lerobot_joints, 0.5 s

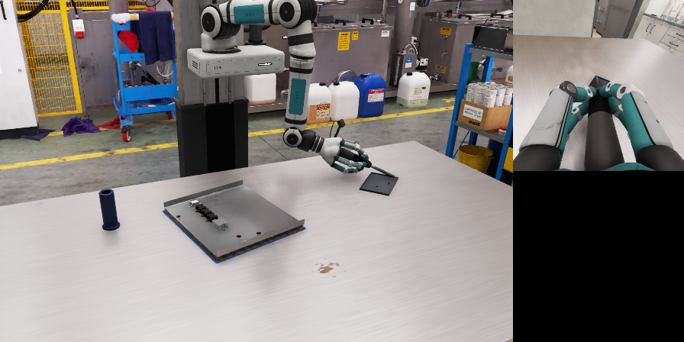R joints -25 75 109 -31 -75 129, 523 348 55, 54 78 -32, 50 -60 -63, 21, tips 0 -20 146, 18 -8 146, 13 13 146, -8 16 145, -19 -3 145. Torso joints 780. Base. Camera 1704 -528 650, -85 35 -40, 38 93 0
{"j1.pos": -24.6, "j2.pos": 74.9, "j3.pos": 109.3, "j4.pos": -30.5, "j5.pos": -75.3, "j6.pos": 128.9, "grip.pos": 13, "thumb_x.pos": 0.0, "thumb_y.pos": -19.7, "thumb_z.pos": 146.0, "index_x.pos": 17.8, "index_y.pos": -7.7, "index_z.pos": 146.1, "middle_x.pos": 12.5, "middle_y.pos": 12.9, "middle_z.pos": 146.2, "ring_x.pos": -7.9, "ring_y.pos": 16.2, "ring_z.pos": 145.2, "little_x.pos": -18.6, "little_y.pos": -2.6, "little_z.pos": 145.3, "t1.pos": 779.9, "forward.pos": 0.0, "left.pos": 0.0, "turn_left.pos": 0.0}

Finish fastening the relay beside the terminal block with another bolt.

{"j1.pos": -22.7, "j2.pos": 72.8, "j3.pos": 113.9, "j4.pos": -31.8, "j5.pos": -77.2, "j6.pos": 129.5, "grip.pos": 15, "thumb_x.pos": 3.0, "thumb_y.pos": 12.2, "thumb_z.pos": 123.1, "index_x.pos": -25.2, "index_y.pos": 9.3, "index_z.pos": 102.1, "middle_x.pos": -15.5, "middle_y.pos": -21.0, "middle_z.pos": 107.2, "ring_x.pos": 12.2, "ring_y.pos": -17.8, "ring_z.pos": 112.1, "little_x.pos": 23.5, "little_y.pos": 3.9, "little_z.pos": 109.2, "t1.pos": 780.1, "forward.pos": 0.0, "left.pos": -0.1, "turn_left.pos": 0.0}
